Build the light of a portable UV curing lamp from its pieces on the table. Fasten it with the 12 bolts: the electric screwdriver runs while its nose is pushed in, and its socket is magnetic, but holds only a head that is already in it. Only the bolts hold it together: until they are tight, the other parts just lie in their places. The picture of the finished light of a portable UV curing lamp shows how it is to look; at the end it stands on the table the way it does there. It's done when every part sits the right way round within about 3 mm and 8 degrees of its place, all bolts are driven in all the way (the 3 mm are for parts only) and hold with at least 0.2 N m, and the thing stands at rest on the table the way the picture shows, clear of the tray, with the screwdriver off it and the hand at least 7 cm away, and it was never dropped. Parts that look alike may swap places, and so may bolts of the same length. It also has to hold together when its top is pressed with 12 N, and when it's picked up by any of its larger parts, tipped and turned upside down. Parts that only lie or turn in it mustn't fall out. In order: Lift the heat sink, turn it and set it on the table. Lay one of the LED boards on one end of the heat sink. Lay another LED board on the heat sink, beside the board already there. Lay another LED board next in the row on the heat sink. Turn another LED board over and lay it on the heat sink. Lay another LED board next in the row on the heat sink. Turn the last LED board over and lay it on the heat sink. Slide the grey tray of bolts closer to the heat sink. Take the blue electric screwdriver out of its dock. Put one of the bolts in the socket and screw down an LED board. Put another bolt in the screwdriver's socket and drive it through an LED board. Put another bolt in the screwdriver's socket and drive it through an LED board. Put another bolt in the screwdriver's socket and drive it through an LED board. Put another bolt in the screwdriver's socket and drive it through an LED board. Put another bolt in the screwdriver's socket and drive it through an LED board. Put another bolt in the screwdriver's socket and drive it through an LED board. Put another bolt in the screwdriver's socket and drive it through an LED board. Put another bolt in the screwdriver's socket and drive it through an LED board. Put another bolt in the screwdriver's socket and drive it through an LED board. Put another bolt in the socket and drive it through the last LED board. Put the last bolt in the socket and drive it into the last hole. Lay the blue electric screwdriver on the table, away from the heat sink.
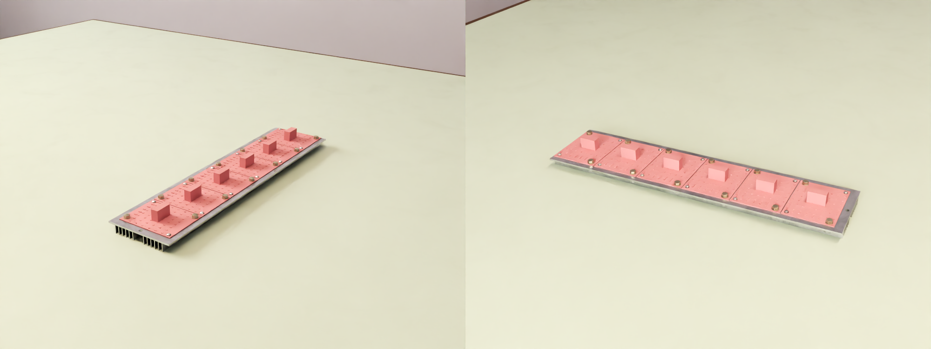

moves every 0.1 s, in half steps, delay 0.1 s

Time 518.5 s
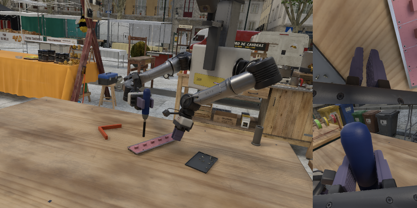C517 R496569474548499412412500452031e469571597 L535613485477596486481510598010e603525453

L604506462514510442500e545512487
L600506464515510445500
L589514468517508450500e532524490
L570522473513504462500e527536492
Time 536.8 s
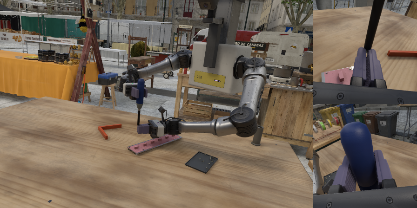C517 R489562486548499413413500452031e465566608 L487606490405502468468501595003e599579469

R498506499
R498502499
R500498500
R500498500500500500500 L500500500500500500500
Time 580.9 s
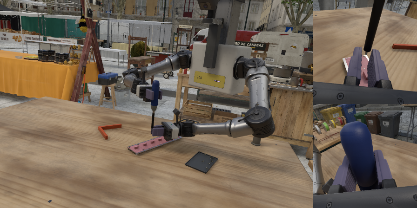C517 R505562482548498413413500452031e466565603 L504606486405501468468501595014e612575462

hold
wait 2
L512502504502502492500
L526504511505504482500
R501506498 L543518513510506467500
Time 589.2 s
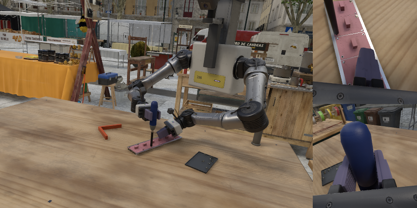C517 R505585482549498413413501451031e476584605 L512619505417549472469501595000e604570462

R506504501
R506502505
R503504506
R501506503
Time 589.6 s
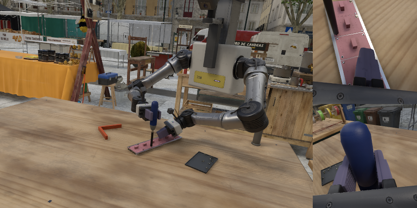C517 R506585483548498413413500452031e476584605 L512619505417549472469501595000e604570462

R500508500
R500508500
hold
R502510501
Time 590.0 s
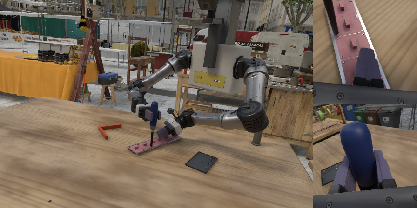C517 R506586483549498413413500451031e476585605 L512619505417549472469501595000e604570462

hold
R502510501
hold
hold
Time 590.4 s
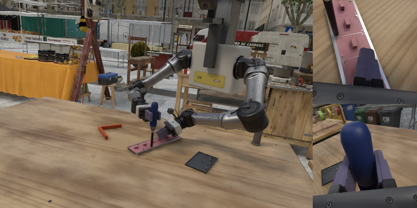C517 R506586482549498413413501451031e477585605 L512619505417549472469501595000e604570462

hold
R501506503
hold
R501508503
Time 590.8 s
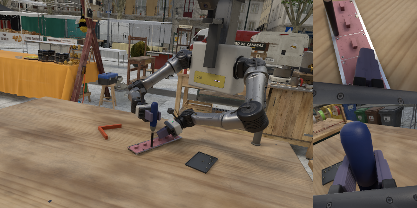C517 R506586482549498413413501451031e477585605 L512619504417549472469501595000e604570462

hold
hold
R500508500
hold
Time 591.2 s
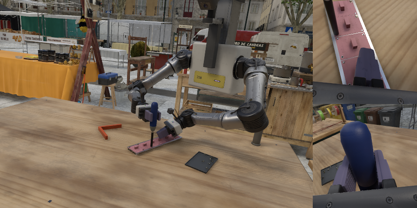C517 R506586482549498413413501451031e477585605 L512619504417549472469501595000e604570462

hold
hold
R501508503
hold
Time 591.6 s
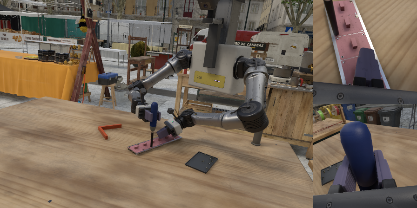C517 R506586483549498413413501451031e477585605 L512619505417549472469501595000e604570462

R501510503
hold
hold
hold
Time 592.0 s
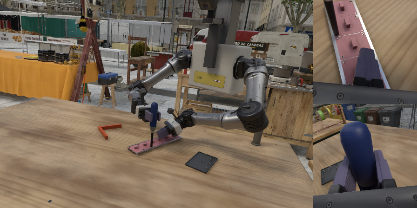C517 R506587483549498413413501451031e477586605 L512619505417549472469501595000e604570462

R502508501
hold
R502510501
hold
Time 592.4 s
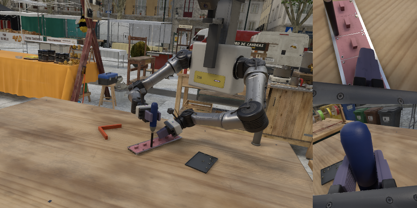C517 R506587483549498413413501451031e477585605 L512619505417549472469501595000e604570462

hold
hold
hold
hold
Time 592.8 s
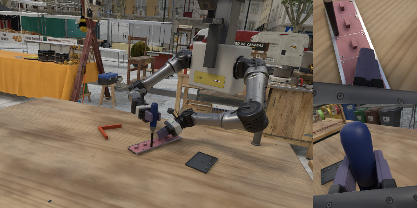C517 R506587483549498413413501451031e477586605 L512619505417549472469501595000e604570462

hold
hold
hold
hold
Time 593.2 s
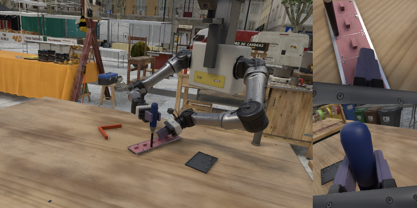C517 R506587483549498413413501451031e477585605 L512619505417549472469501595000e604570462

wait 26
R501508503
hold
hold
hold
hold
hold
hold
hold
hold
hold
hold
hold
hold
hold
hold
hold
hold
hold
hold
hold
hold
hold
hold
hold
hold
hold
R502504501
R502496501
R500484500
R500472500
R500452500
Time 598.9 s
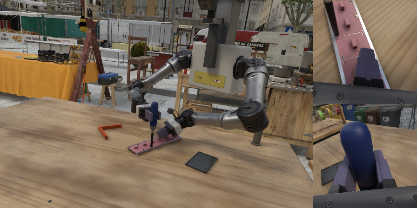C517 R506586483548498413413500452031e477585605 L512619505417549472469501595000e604570462

R499436502
R499430502 L500506500505498498500
R502440501 L500492500514494498500
R500460500 L502476496530486498514
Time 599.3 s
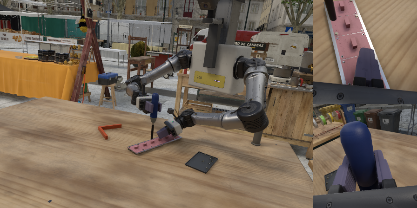C517 R506574483548498413412500452031e471576604 L512619505418550473468500595000e604570462

R501480498 L510460489553474498510
L525462477573460498500
R501500498 L549478458586450495500
L565496444590444493500e593496477
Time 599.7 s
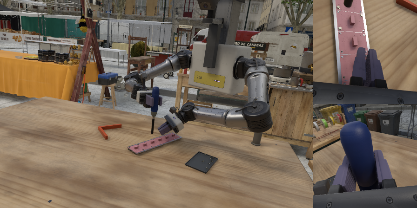C517 R506569483548498413413500452031e469572604 L515613503423559478452468582008e609569460

L574504437586438491500
L574506437582432489500
L574506437580428485500
L573508439576426483500
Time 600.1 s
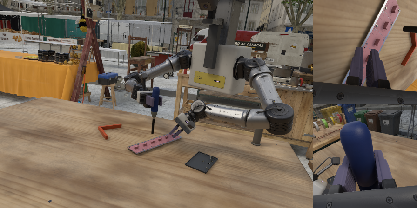C517 R506569483548498413413500452031e469572604 L529612491434575488425438522010e629568456

L573506439571424481500
L574504437567420476500
L574504437561416473500e560470497
L573506439558414471500
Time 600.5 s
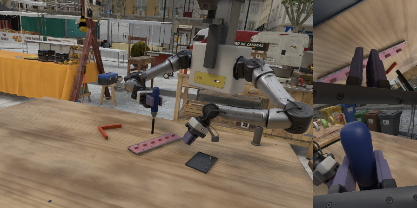C517 R506569483548498413413500452031e469572604 L545613479449586499427456448010e645565455

L566508442552414470500
L554518454542426472500
L523534474524456483500
L498544490
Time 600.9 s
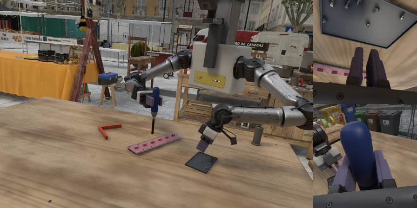C517 R506569483548498413413500452031e469572604 L558614467466594507467495406010e654561456

L487538502
L492524503
L497510501
L498502499
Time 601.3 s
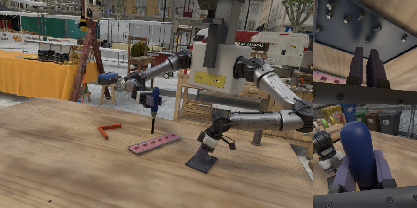C517 R506569483548498413413500452031e469572604 L557622466468594509474500403010e652564457

hold
hold
hold
hold
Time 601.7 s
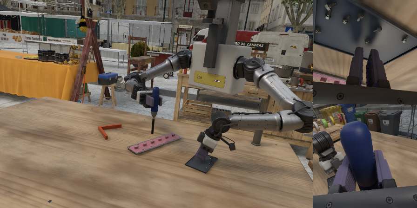C517 R506569483548498413413500452031e469572604 L557622466468594509474500404010e652564457

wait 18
L500504500
L499510502
L498514504
L496514503
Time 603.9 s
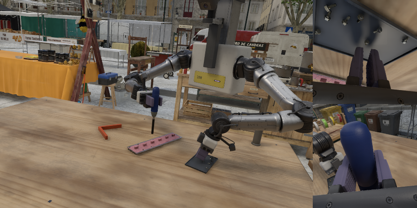C517 R506569483548498413413500452031e469572604 L557623466468594508474500404010e652565457

L495512502
L497508501
L497504501
L500504500
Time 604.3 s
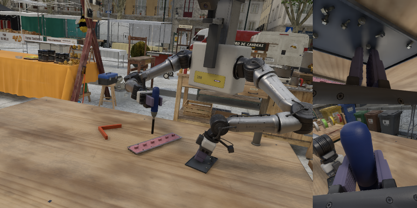C517 R506569483548498413413500452031e469572604 L556625467468594509474500404010e651566457

L500502500500500500497
hold
hold
hold
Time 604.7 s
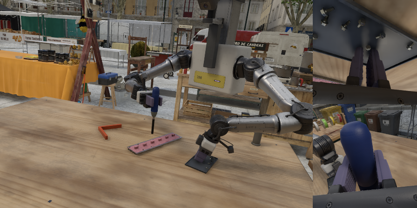C517 R506569483548498413413500452031e469572604 L556626467468594509474500404010e651566457

hold
L498500499500500500497
hold
hold
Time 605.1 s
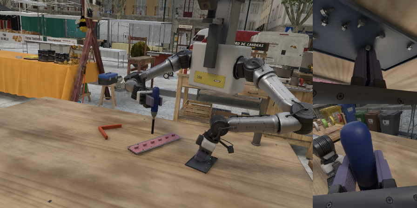C517 R506569483548498413413500452031e469572604 L556626467468594509474500404002e651566457

L500500500
hold
L500500500500500500509
hold
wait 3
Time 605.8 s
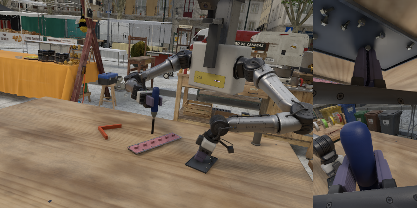C517 R506569483548498413413500452031e469572604 L556626467468594509474500404002e651566457

hold
hold
L500500500500500500509
hold
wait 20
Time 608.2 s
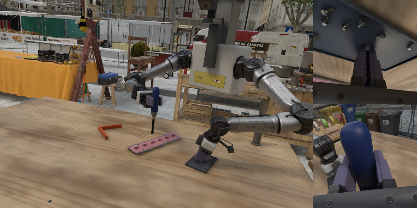C517 R506569483548498413413500452031e469572604 L556626467468594509474500404003e651566457

R498494504 L498496499497502501500
R493484514 L498486499494512503500
R485468528 L496470498486528509500
R475448543 L497448496476548517500
R473436551 L496434500464564522500
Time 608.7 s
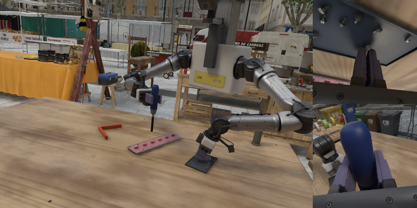C517 R505566485548498413413500452031e467569606 L556623467466594507465494407003e652565457

R477444544 L485434508454574523500
R484464530 L467446519447578524500
R493482514 L448464531441578521500e471494491
L433478542438578520500
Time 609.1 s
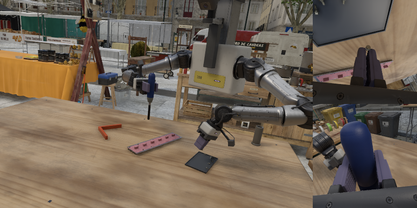C517 R500555494548498412412500452031e462561615 L553610469453588499428461442003e654559455

R498498499 L426488551434576518500
L425490553434572515500
L424490555428570512500
L423490552425566510500
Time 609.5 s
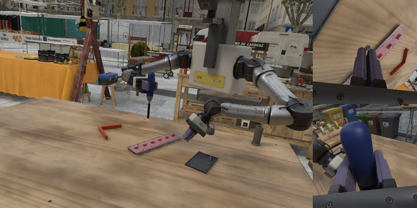C517 R500555495549498413413500451031e462560616 L539607478439579490421440510003e642562454

L424490555424564508500
L426490556420560506500
L427492557417556504500
L428494552422550502500e400490513
